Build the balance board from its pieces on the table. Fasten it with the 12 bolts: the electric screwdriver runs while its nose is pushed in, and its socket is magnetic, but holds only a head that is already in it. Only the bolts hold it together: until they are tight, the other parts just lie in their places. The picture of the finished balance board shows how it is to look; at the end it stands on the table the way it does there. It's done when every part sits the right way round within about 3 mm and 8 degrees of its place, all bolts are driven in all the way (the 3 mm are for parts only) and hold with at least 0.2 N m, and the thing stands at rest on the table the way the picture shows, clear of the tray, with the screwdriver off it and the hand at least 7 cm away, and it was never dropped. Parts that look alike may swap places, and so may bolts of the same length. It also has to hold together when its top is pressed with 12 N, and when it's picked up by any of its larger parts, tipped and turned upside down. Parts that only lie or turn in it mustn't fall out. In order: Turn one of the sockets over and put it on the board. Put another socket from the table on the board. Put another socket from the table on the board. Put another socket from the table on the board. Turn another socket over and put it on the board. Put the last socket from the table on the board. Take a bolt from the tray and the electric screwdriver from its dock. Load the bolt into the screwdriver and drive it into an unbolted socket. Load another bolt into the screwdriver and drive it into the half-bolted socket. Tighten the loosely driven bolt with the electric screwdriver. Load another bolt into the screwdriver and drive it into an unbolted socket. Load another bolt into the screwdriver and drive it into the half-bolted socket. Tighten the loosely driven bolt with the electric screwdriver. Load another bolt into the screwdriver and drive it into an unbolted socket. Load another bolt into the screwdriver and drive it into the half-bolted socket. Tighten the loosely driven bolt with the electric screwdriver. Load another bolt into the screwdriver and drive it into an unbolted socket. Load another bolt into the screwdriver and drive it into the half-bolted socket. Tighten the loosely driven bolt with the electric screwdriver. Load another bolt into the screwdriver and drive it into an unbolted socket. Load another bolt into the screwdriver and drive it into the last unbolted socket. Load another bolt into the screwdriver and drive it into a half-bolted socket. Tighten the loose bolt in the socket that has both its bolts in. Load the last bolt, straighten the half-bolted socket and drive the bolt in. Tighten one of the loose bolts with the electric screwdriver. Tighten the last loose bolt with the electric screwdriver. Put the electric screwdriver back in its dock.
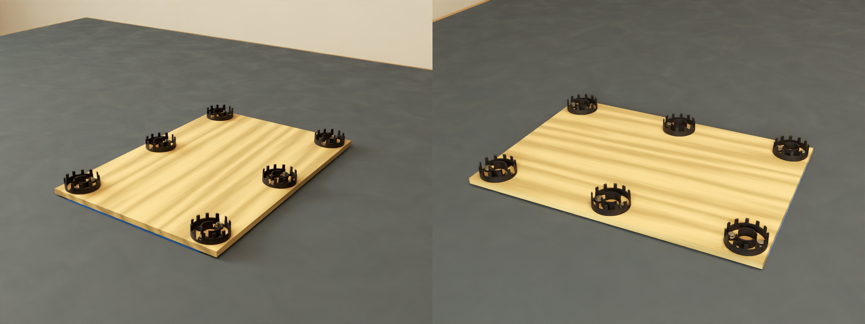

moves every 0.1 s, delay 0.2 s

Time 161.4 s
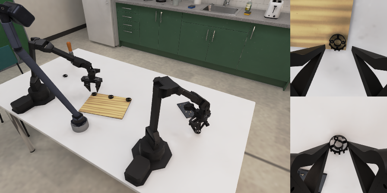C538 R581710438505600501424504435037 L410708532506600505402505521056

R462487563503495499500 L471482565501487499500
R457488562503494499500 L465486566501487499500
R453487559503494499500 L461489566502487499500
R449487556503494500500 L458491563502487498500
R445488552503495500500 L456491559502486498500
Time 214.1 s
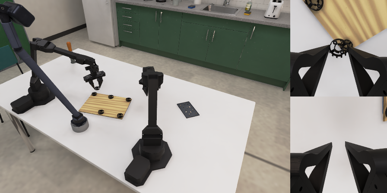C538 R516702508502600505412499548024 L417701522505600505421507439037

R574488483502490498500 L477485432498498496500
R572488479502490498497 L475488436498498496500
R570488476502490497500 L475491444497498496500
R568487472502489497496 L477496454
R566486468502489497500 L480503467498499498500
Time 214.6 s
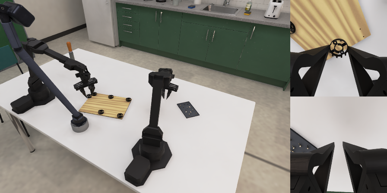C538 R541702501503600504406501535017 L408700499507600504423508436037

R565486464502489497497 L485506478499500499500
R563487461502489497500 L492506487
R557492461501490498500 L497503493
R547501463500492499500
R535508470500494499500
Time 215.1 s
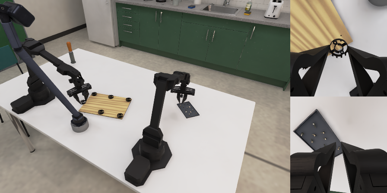C538 R568702486504600503402504517010 L401703488507600503424507436037

R524512479500495499500
R515513488501497499503
R509511494
R505507497501499500496
hold
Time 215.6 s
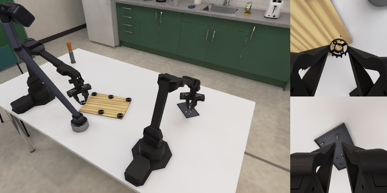C538 R578707477504600502401504511013 L401704488507600503424507436037

R503500500
hold
hold
R503497501501500499500
hold
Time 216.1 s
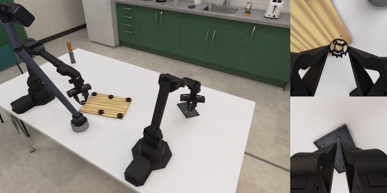C538 R578708477504600502401503510007 L401704488507600503424507436037

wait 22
R502499501 L501500497
R501501501 L500503497
R500504502 L500507496
R499506503 L499511496499500500500
R499507504 L498515495
R499506504 L497516493
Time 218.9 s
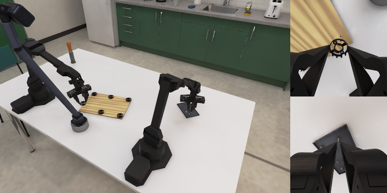C538 R578710477504600502401504510007 L401705487507600503424507436037

L497514492
L496511492
L497508494
R499498503 L499505495
hold
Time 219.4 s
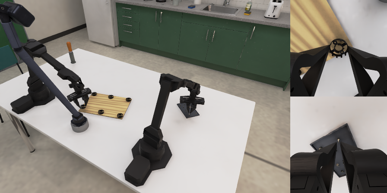C538 R578712477504600502401504510007 L400711486507600502424506436037

hold
hold
L500498498
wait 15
R499500503 L500499497
R499504504 L499502496
R499506504 L499503496
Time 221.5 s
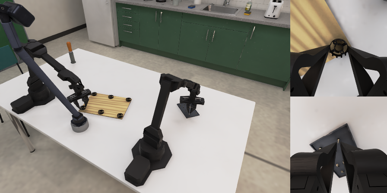C538 R578713477504600502401504510007 L400713485506600502424506436037

R500505504 L499504497
hold
R500500503
R500499503
R500499503 L501499499
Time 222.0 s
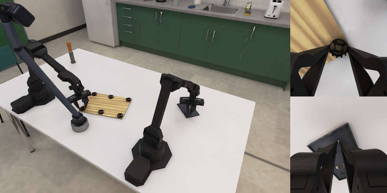C538 R578715477504600502401504510007 L400714485507600502424506436037

R500499503
hold
hold
hold
hold
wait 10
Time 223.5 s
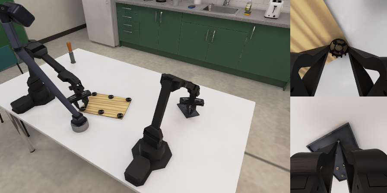C538 R578716478504600502401504510007 L400715485507600502424506436037

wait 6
R500497503501500499493 L501498499499500499514
L501498499499500499505
hold
hold
L501498499500500499508
hold
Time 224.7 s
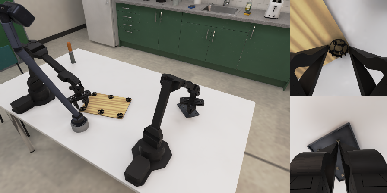C538 R578716478504600502401504510002 L400715485507600502424506436042

hold
hold
hold
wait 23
L501496499
L504488497499500498500
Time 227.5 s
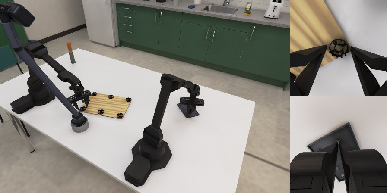C538 R578716478504600502401504510002 L400715485507600502424506436050

L507479497498500496503
L510471500497499496500
L513464504496498496503
L515463515495495497500
L516465526494492499500
L517470537491488500500
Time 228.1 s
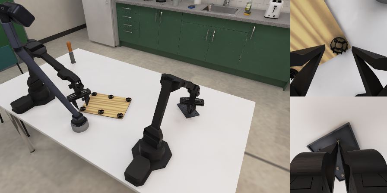C538 R578716478504600502401504510002 L400710486506600501424505435056

L517474545488485501500
L517478554485483500500
L516480560484482499505
L515480562483482497500
L513480561483481496500
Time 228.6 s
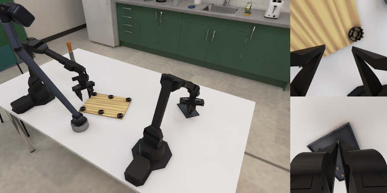C538 R578716478504600502401504510002 L403705501501599489436493424057

L511481560483482495500
L508483559483482494500
L504485561484482493500
L501487564484482491503
L500487566485481489500
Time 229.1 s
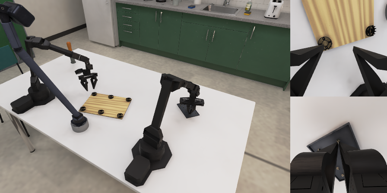C538 R578716478504600502401504510002 L405702528509594467457473414061

L500485568487481486497
L499484567489481485500
L497483565490482483500
L494481565492482482500
L490480566494481481500
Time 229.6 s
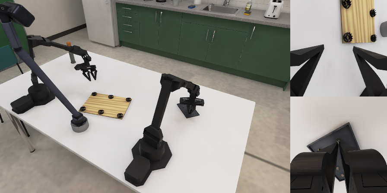C538 R578716478504600502401504510002 L403699553532583455473463411061

L486479567496481481500
L482480567498481481504
L478480565500481482500
L474480565501480482500
L470481564503480482500
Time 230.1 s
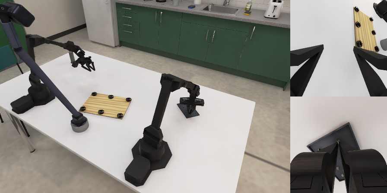C538 R578716478504600502401504510002 L397693578561570462486462408065

L466482563504480483500
L463483560505480484500
L460483557506480484500
L457484555507480485500
L453485554508480486500
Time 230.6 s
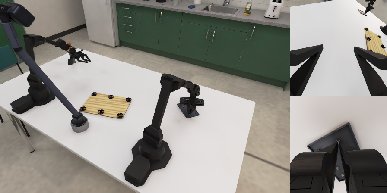C538 R578716478504600502401504510002 L385688600580557482501468405065

L450485552509480487500
L447485549510480488500
L444485545510480489500
L440486542511479490500
L438487539511479491500
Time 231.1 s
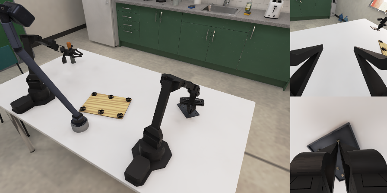C538 R578716478504600502401504510002 L364683622590542513524478405065

L436488536511479492500
L435489533512479494500
L434490529512479495500
L435490527511479496500
L439491526510480497500
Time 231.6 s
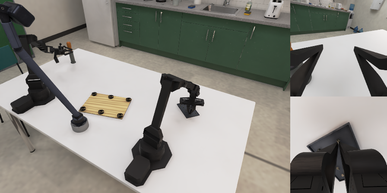C538 R578716478504600502401504510002 L340680636586530542547489413065

L451489526510483498500
L465488525510487499500
L485486524
L499486522507495500500
L506487519
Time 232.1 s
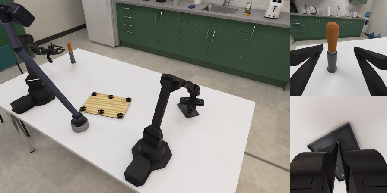C538 R578716478504600502401504510002 L323679644576523561564495423065

L510489515503499500500
hold
L504490507502500499500
hold
hold
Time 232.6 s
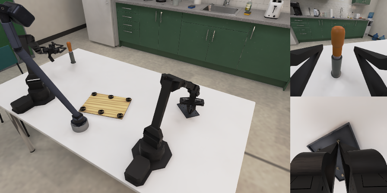C538 R578716478504600502401504510002 L324678649574521564566497425065

hold
hold
hold
hold
hold
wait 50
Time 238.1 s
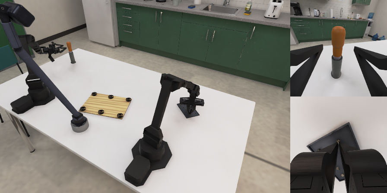C538 R578716478505600502401504510002 L324678649574521564566496425065

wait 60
L501490504
L503491506
L507491510
L512490515
L518489519
L522489523503500500500
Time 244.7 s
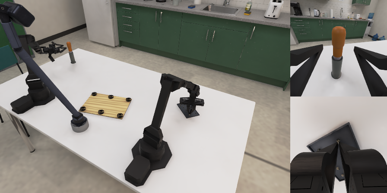C538 R578716478505600502401504510002 L325678650574521564566496425065

L523489524
L521489523
L518489519503500499496
L513489516
L509489513
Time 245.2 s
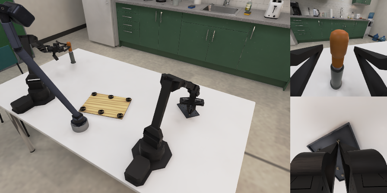C538 R578716478505600502401504510002 L332678656574521564566497425065

L506488510
L504488508
hold
hold
L502488504503499499503
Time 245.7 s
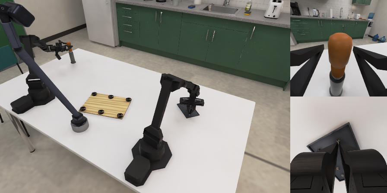C538 R578716478505600502401504510002 L335678660574521564566497425061

L502488504503499499469
hold
hold
hold
hold
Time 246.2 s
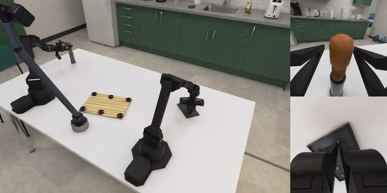C538 R578716478505600502401504510002 L335678660573520565567496426050

hold
hold
hold
L501490502503501500490
hold
hold
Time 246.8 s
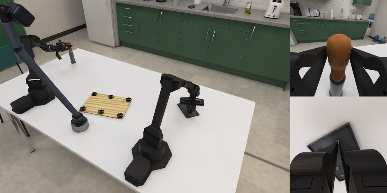C538 R578716478505600502401504510002 L336678660574520565567496425037

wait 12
R499496503 L501488503
R502488505502500498500 L501478503505500500500
R504478507503500497500 L500467504506500500500
R503470509504500497500 L500460505507500500500
R500461512505501498500 L499453505
R493456518507503499500 L499443505508499500500
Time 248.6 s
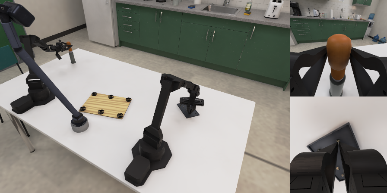C538 R578715477504600502401504510002 L336678660574520564566496425037

R483457524508506502500 L499436504
R470461532510508505500 L499428502
R458466538512510508500 L500421500508499500500
R446473540513512512500 L504417497509500499500
R438478539513514515500 L510416495509502499500
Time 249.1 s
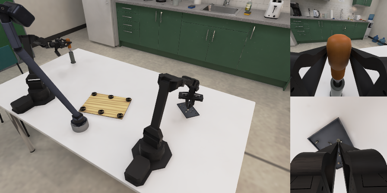C538 R574706481501600505401500516002 L335669661573520565567496426037

R434481538511514517500 L523422492509505499500
R434482536510514518500 L538431488508509499500
R435481535509514518500 L555447485506514498500
R436480534508514518500 L571461481505519498500
R436479531506514519500 L574467476505520498500
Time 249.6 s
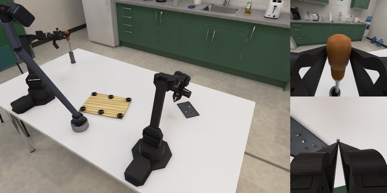C538 R551702495483597519408477533002 L338650661574518564566497425037

R435479529505513520500 L572470472505520497500
R434482526503513521500 L570472469504520497500
R435485523501513521500 L568472465504520497500
R436485519500513522500 L568471461504521497500
R438486516498512522500 L567472457504521497500
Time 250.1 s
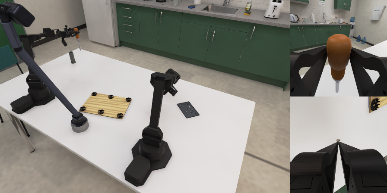C538 R524697507460587529428451549002 L367643651590516541542496410037

R439486513497512522500 L565473455503521497500
R440486512496512522500 L562474453503521497500
R440485511495512522500 L559474450503521497500
R442484510494511522500 L557475448503521497500
R443483508493511522500 L555474446503521497500
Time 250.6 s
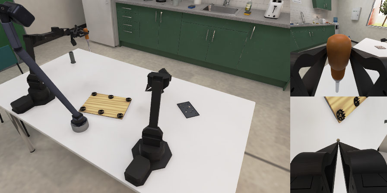C538 R501693513442574534454436561002 L392639634598515515516496401037

R444482506492511522500 L553474444502521497500
R445482505491511521500 L550476441502521497500
R446483504490510521500 L547477438502521497500
R448484503490510521500 L544478435502522497500
R450484502489510521500 L541477434502522497500
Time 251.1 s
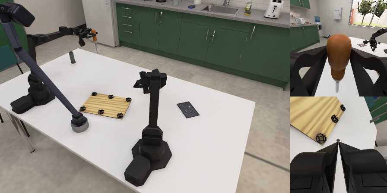C538 R480688516428560536483435574002 L413636613598514488488496401037

R453485501488510520500 L537477433502522497500
R455486500487510519500 L534478434502521497500
R456488498487509519500 L531478433502521497500
R457489497486509519500 L528478431502522497500
R458491495486509518500 L524479429502522497500
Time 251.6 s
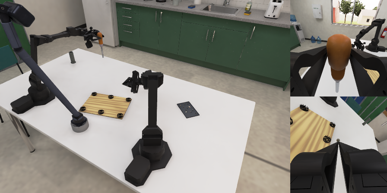C538 R462684516420546538510447584002 L428634588591515460460495408037

R460492495485509518500 L520479428501522497500
R462493494485509517500 L516479426501522497500
R465495495484509517500 L513478425501522497500
R467496495484509516500 L509479423501523497500
R468497495485508515500 L507479421502523497500
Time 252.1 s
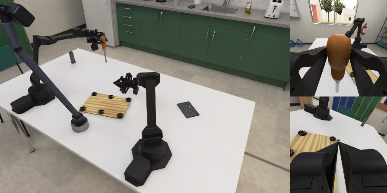C538 R448683515415535540528467590002 L436632564577515438438495422037

R467495499487507513500 L503480420502523498500
R467493503490506510500 L499479420501523498500
R469492506494504508500 L495480419501523498500
R473489509 L491481421501523498500
R479489508500501504500 L488484428501522498500
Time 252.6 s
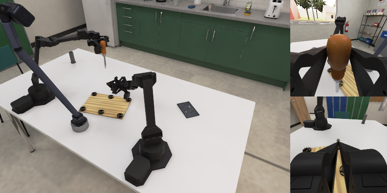C538 R435684513414528543543493590002 L439630532552517416416494446037

R485489507 L486487437501520498500
R490489505 L486495451501517498500
L487502464501513498500
R494489503 L490506479
L493509491500505498500
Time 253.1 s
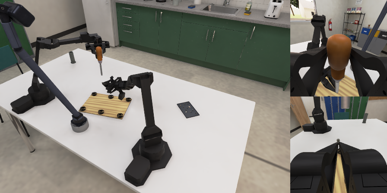C538 R429684515414527543544496590002 L435630507527519406405493471037

L495507499
L496503503
L497498503499500498500
R496489502
hold
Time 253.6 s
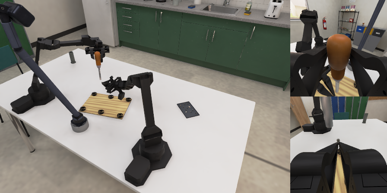C538 R428684515414527543544496590002 L433635503521520404403493477037

hold
L498491501
hold
hold
hold
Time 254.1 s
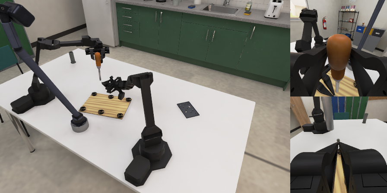C538 R428684515414527543544496590002 L433636504521519404403492477037

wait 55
L498489501
L499492504
L500495506
L501497508
L502498509
